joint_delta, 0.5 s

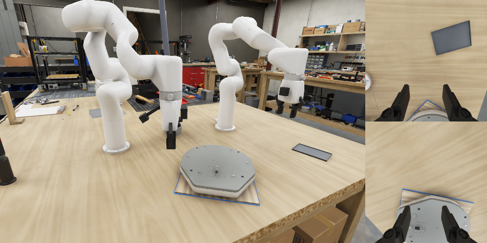R joints 43 -16 -18 145 -6 50 144, 390 -174 157, 0 1 -100, -91 41 0, 57. L joints 156 23 -172 145 4 57 72, 391 419 191, 0 1 -100, 100 0 0, 60. Camera 978 -419 456, -84 41 -34, 43 90 2

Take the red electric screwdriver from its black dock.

R390352446558423585495499
